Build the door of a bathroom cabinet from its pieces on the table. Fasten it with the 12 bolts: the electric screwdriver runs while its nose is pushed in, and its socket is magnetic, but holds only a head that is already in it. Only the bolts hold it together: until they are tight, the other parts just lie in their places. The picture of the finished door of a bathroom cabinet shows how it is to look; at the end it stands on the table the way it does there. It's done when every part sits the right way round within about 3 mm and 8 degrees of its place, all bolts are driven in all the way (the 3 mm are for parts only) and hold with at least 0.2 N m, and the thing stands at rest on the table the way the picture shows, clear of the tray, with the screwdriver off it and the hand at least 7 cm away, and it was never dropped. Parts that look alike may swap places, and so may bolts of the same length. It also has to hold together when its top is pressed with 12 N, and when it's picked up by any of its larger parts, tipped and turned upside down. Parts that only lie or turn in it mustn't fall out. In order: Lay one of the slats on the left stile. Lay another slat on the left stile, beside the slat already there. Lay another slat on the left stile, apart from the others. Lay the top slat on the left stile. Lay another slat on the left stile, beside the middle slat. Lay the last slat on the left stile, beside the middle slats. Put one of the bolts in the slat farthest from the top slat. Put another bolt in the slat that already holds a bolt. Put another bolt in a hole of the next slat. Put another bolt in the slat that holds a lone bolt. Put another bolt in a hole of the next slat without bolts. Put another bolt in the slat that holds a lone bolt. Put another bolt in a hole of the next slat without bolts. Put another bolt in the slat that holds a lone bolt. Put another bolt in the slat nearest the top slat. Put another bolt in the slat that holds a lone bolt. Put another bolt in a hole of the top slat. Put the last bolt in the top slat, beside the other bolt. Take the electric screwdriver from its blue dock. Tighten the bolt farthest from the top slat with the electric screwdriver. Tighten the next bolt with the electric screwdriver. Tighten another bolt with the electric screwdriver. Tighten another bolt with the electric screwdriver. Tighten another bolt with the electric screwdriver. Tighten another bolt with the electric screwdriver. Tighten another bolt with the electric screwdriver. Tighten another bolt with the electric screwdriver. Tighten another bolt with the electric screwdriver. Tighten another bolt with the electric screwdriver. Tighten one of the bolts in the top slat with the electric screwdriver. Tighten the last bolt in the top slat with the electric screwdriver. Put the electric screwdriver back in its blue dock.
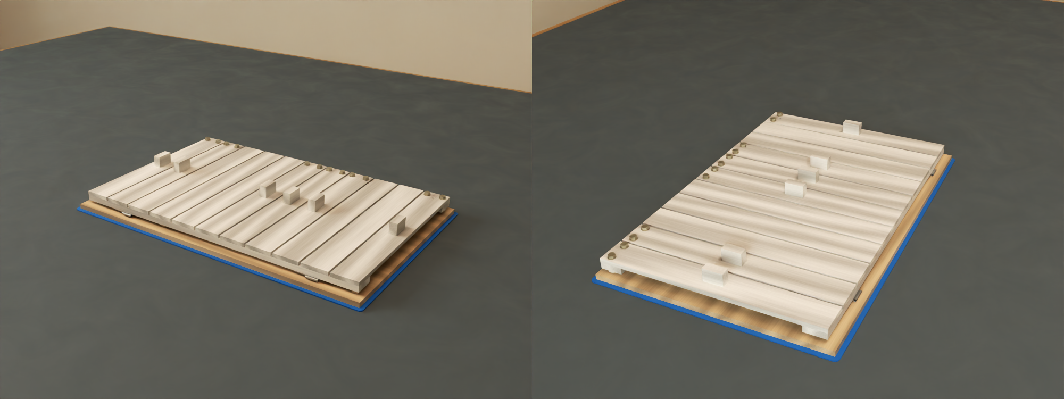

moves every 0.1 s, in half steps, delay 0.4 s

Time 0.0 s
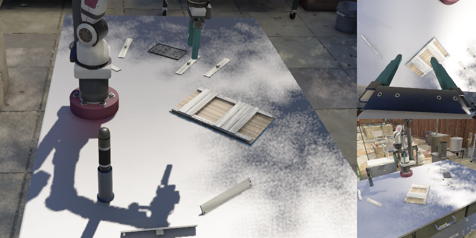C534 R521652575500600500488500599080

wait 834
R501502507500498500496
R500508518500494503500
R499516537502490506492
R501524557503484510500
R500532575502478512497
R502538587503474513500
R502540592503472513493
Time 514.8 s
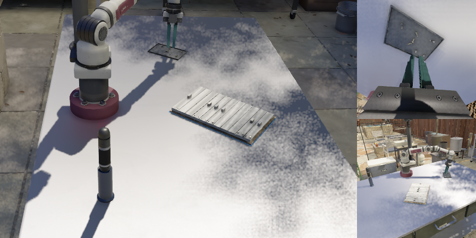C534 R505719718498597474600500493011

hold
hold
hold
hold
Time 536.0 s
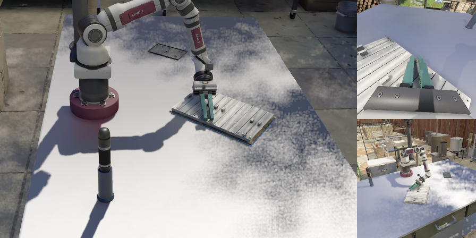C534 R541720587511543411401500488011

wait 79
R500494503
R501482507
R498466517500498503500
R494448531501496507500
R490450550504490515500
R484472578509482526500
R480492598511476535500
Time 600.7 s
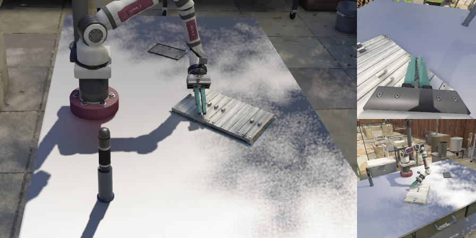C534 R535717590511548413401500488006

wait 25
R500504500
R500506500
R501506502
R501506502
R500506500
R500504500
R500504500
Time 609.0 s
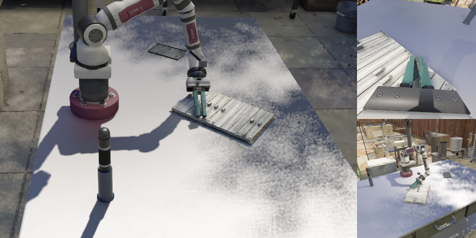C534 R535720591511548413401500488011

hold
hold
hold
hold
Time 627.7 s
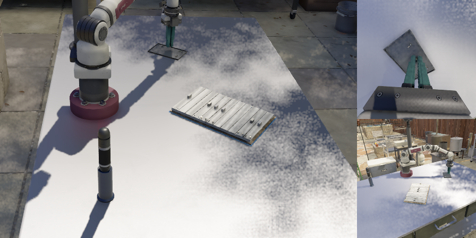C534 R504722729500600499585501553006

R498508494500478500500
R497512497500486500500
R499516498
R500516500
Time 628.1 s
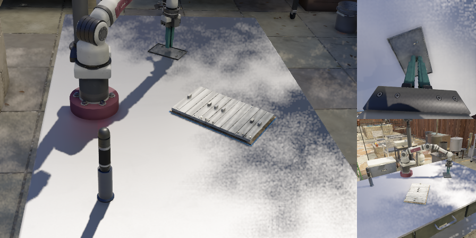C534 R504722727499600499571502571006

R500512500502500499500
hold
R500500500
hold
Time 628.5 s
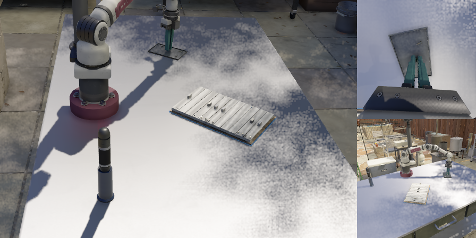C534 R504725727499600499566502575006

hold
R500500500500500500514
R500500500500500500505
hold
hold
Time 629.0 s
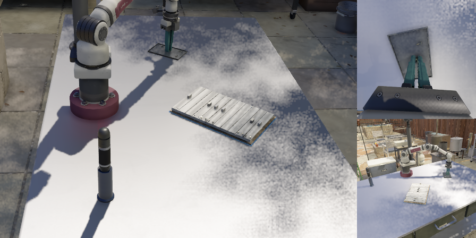C534 R504725727500600499566501575006

hold
hold
hold
hold
hold
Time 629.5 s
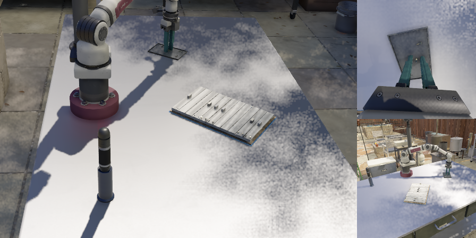C534 R504725727500600499566501575020

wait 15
R500494500
R500482500499500498500
R500468500495498494500
R498458501488498486500
R500458503483498480500
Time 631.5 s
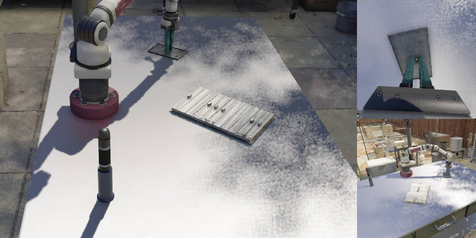C534 R504725727500600499566501575011

R498464501480500475500
R500486500480502475500
R500518500485502482500
R500538497490500491500
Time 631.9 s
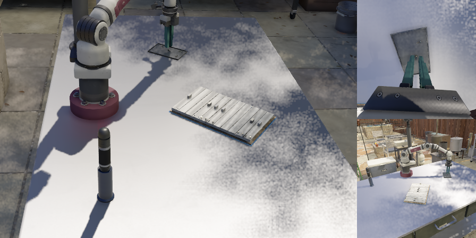C534 R504718727507600494565500576011

R500538497495500497500
R500526500
hold
hold
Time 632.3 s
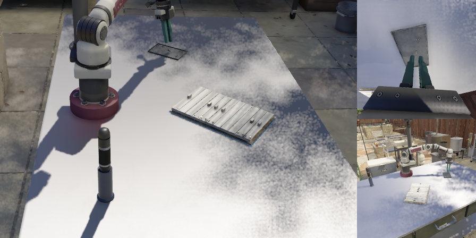C534 R504717727521596482566500575011

hold
hold
hold
hold
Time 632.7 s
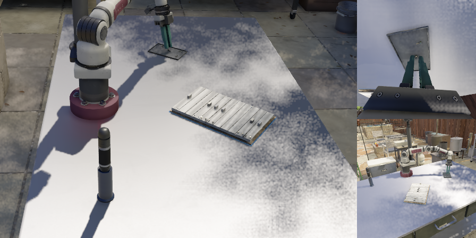C534 R504722727522595480566500575011

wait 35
R500502500
R500506500499498498500
R500512500499496498500
R500512500
R500512500
R500508500
R500506500
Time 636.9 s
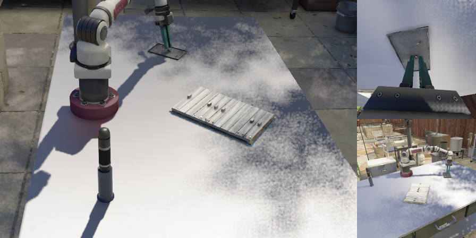C534 R504723727523595480565500576011

hold
hold
hold
hold
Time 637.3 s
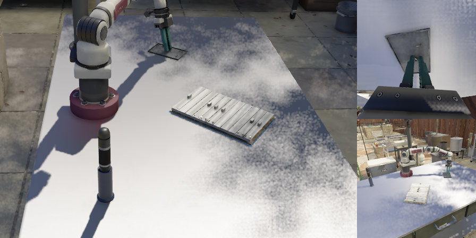C534 R504725727523595480565500576011

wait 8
R502504499500500500489
hold
hold
hold
hold
hold
hold
hold
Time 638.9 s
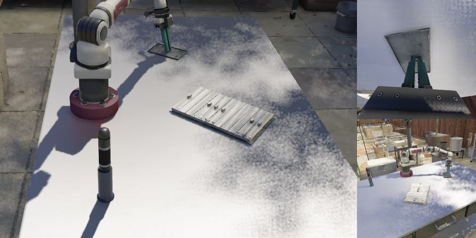C534 R504725727523595480565500576006

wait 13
R499498498
R499486498
R502468496500498500500
R504450483496492498500
R509446461487480500500
R515462430473466505500
R518480407462456508500
R521490397459452511500
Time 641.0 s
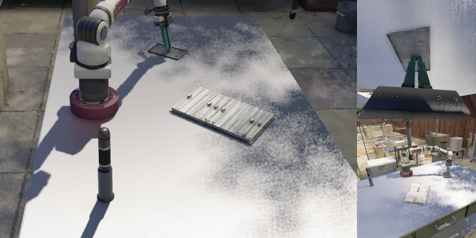C534 R504720726524595480564500577006

R522492396456452513500
R521492397456452516500
R522494398456454519500
R522494396455454522500
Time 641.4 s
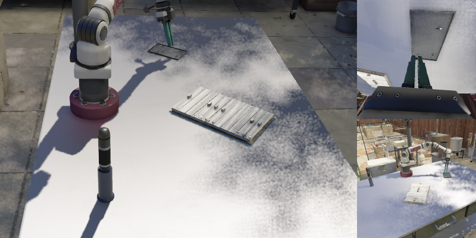C534 R508713711527591470541518590006

R524492394457456523500
R523492393458458527500
R521494394457458530500
R521494397459460532500
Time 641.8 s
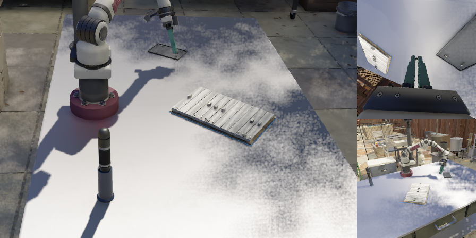C534 R513711689530583453504548588006

R522492398459462535500
R522492396458464537500
R522492396461466540500
R521494397464470541500
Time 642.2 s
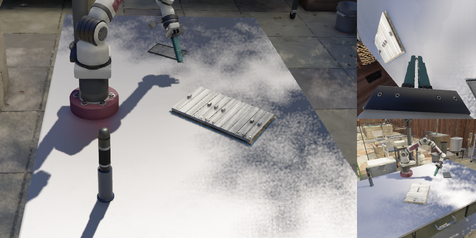C534 R518710664531572438463569562006

R519494395466472544500
R518492394467474545500
R521492394470476546500
R522492396473478546500
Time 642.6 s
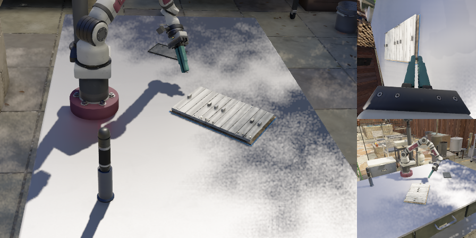C534 R523708645528564428434567534006

R521494397476480546500
R519494398479482546500
R519498401482484547500
R518506407483488543500
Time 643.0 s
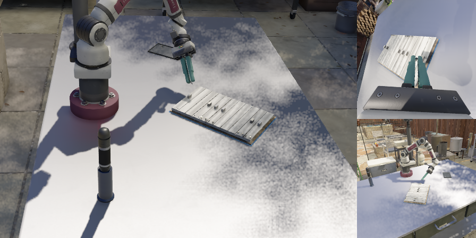C534 R527707623522556420411545507006

R516518419488490536500
R510534450492492522500
R506544476496496511500
R504540492
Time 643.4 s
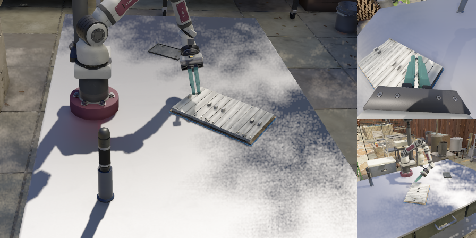C534 R531707602513551415401513492006

R502528499
R500514500
hold
hold
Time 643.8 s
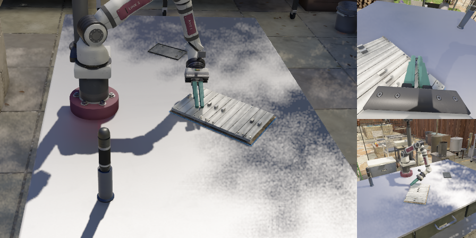C534 R533714592509548412401497488006

hold
hold
hold
hold
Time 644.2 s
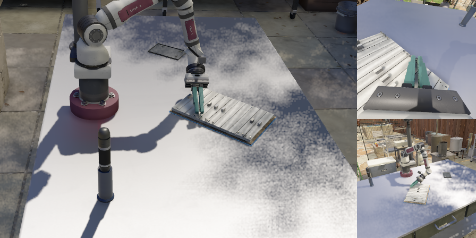C534 R533717592509548413401498488006

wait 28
R498502501
R497504500
R497506500
R500506500
R500506500
hold
R500504500
hold
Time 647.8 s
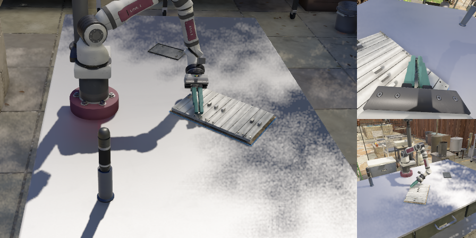C534 R533718592509548413401498488006

R500502500
hold
hold
hold
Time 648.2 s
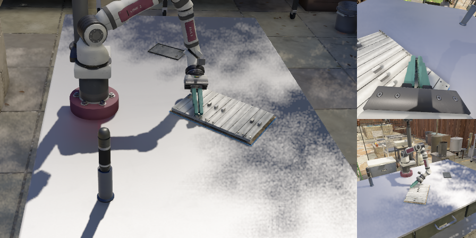C534 R533719592509548413401498488006

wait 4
R500502500
hold
R500502500
R500502500
R498502501
R498502501
hold
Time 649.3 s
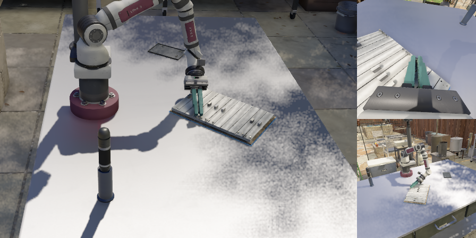C534 R533719592509548413401498488006

hold
hold
hold
hold
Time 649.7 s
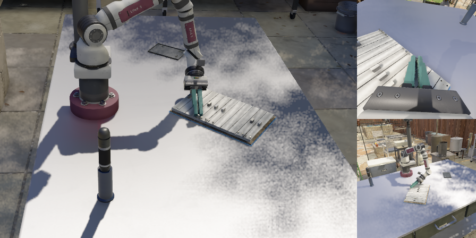C534 R532720592510548413401498488006

hold
hold
R500500500500498500515
R500500500500498500505
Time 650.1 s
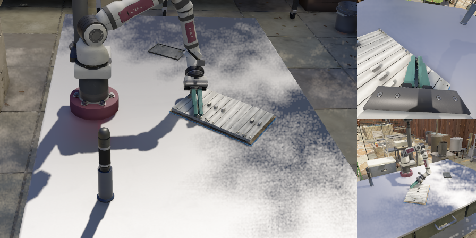C534 R533720592509548413401498488006

R500500500500500500500
hold
hold
hold
hold
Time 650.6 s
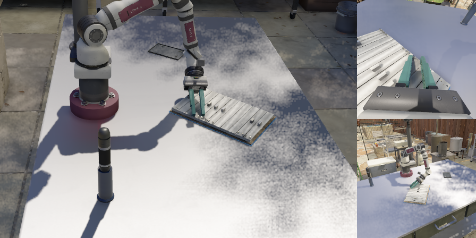C534 R533720592510548413401498487014

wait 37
R500494503
R499482506
R499464514500502497500
R496448527502504493500
R492452546506508479500
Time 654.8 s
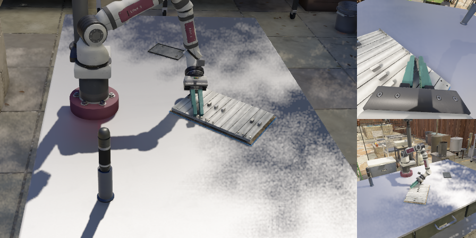C534 R533719593510548413401498487011

R485472570512516461500
R480490585516524450500
R479500590520528446500
R481504589523530447500
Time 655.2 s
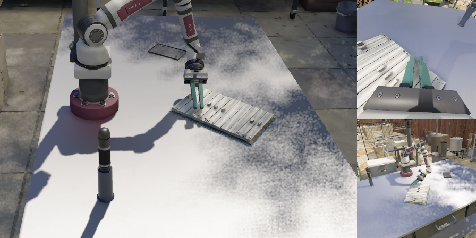C534 R532710599511550414401506490011

R479504588525532448500
R479504588526534450500
R481504586527536451500
R481504583528536453500
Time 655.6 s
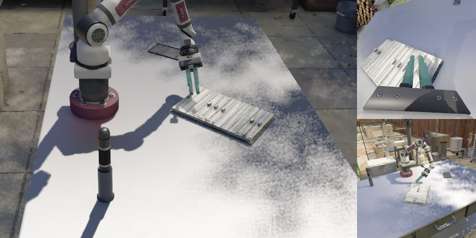C534 R527709617516556419410542511011

R481504583528538456500
R481506583529540457500
R480506582531542459500
R480504582533542462500
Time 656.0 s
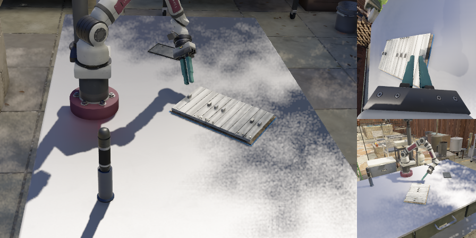C534 R524709633519563425433564537011

R481504581533544465500
R483504582531546466500
R483504582533548467500
R481504583533550470500
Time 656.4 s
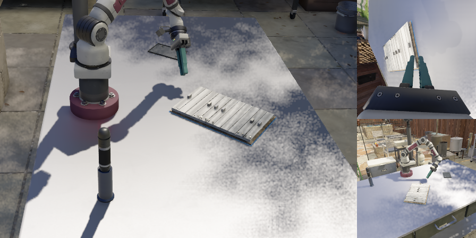C534 R519710650520572433470569565011

R480504585532550473500
R480504585532552476500
R480504585533554477500
R480504585532554479500
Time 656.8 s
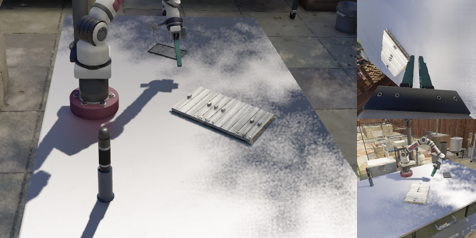C534 R514710670518582446516552584011

R480504585531556482500
R480504585531556484500
R480504585531558487500
R480502585531558490500
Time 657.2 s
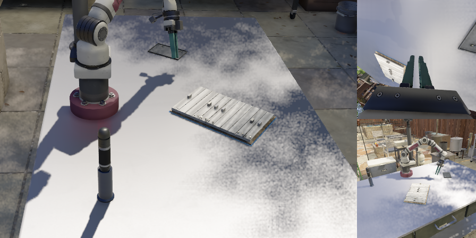C534 R510711685515589457551530581011

R480502585530558493500
R480502585530558496500
R480504585529560497500
R480504585528560500500
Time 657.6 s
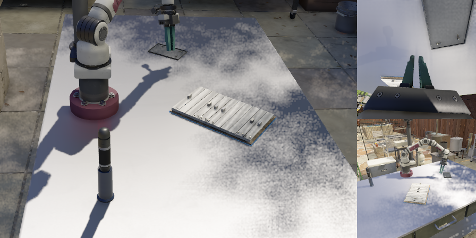C534 R505712703511595471582508556011

R478506586528560503500
R482518575522550505500
R488538554515538506500
R493546532508522504500
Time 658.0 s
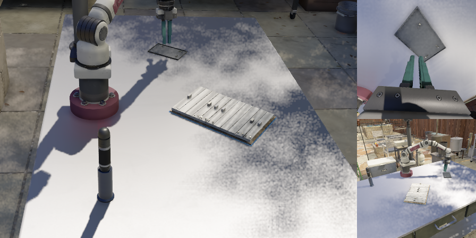C534 R500712721505599487599497517011

R497542515504510502500
R501530504
hold
R501504502500500500500
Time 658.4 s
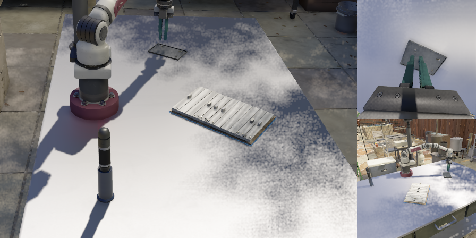C534 R496719735500600499598500483011

hold
hold
hold
hold
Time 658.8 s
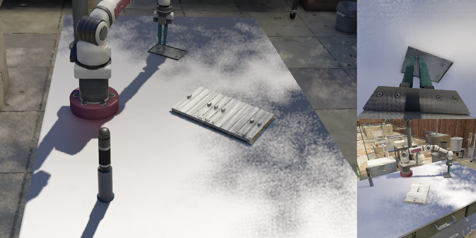C534 R496722735500600499598500481011

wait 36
R500504500
R500508500500498500500
R500512500
R500512500
R500510500
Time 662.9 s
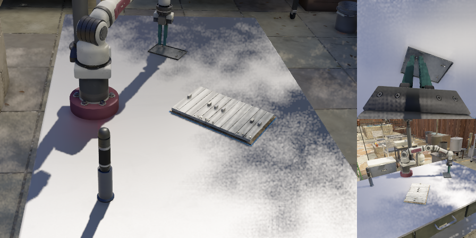C534 R496723736500600499598500481011

R500508500
hold
hold
hold
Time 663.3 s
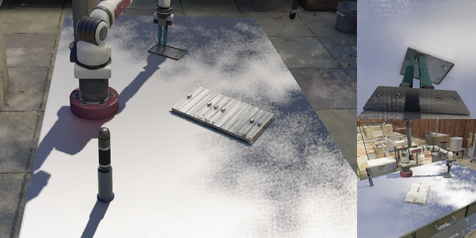C534 R496725736500600499598500482011

hold
hold
hold
hold
R500502500500500500489
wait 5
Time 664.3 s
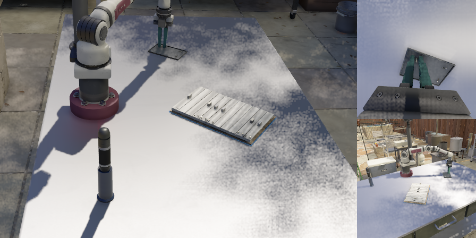C534 R496725736500600499598500482006

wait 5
R500500500
R502490499
R502480499500498500500
R499480498500484500500
R497484497500468500500
R496492493498454501500
R495498491498446501500
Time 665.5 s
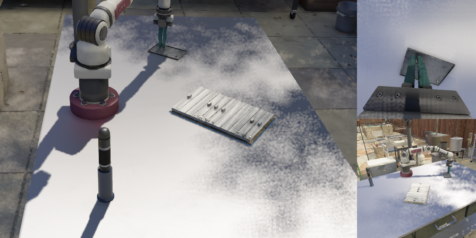C534 R496724735500600499599500483006

R495500491500440500500
R495500491500438500500
R497500490498438501500
R498500491498438501500
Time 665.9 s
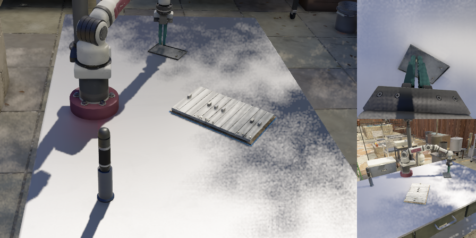C534 R496721734499600499599501514006

R496502493500444500500
R496504493500454500500
R498508494500470500500
R499514498500484500500
